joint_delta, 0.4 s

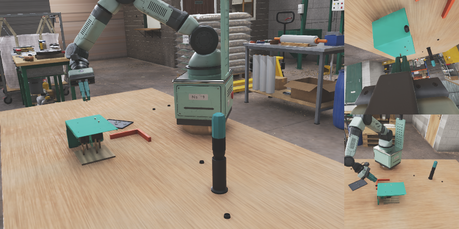R joints -13 51 6 91 43 65 44, 414 256 197, -45 57 -68, -81 -59 4, 6. Camera -294 1335 479, 30 -91 -29, -95 -30 -5

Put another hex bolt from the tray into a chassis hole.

R522594580423571576475497
